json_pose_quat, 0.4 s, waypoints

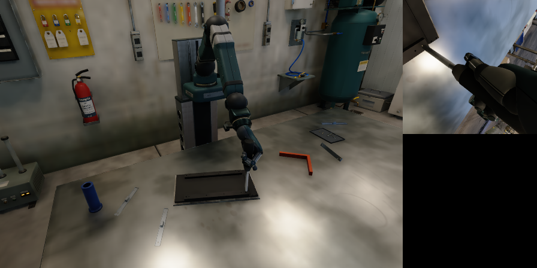R 743 -205 167, 45 -73 -51, 63 67 -40, 0, tips 66 96 77, 22 37 77, 5 34 71. Base. Camera 1212 -543 600, -81 35 -47, 42 91 -5
{"arm": {"position": [0.743, -0.205, 0.167], "rotation": [0.362, 0.229, 0.838, -0.338], "gripper": 0.000, "thumb": [0.066, 0.096, 0.077], "index": [0.022, 0.037, 0.077], "middle": [0.005, 0.034, 0.071]}, "base": [0.000, 0.000, 0.000]}

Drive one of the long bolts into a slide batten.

{"arm": {"position": [0.744, -0.205, 0.164], "rotation": [0.361, 0.229, 0.838, -0.339], "thumb": [0.064, 0.096, 0.079], "index": [0.022, 0.038, 0.070], "middle": [0.005, 0.037, 0.062]}}
